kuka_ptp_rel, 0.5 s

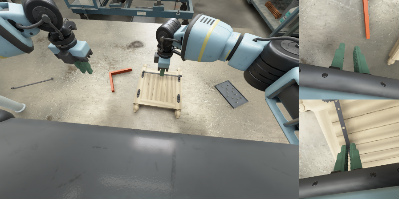R joints 114 9 -95 69 -93 82 154, 578 -23 818, 0 1 -100, -100 6 0, 7. L joints 118 59 -85 110 -89 93 48, 480 301 909, -1 0 -100, -5 -100 0, 20. Torso joints 371. Base. Head 5 63. Camera 190 6 1253, 46 4 -89, 10 -100 0

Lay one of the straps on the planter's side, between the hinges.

R: PTP_REL {A1 -0.58, A2 -1.07, A3 -0.19, A4 -1.52, A5 -0.29, A6 -0.45, A7 -0.38}
R: GRIP(6.5)
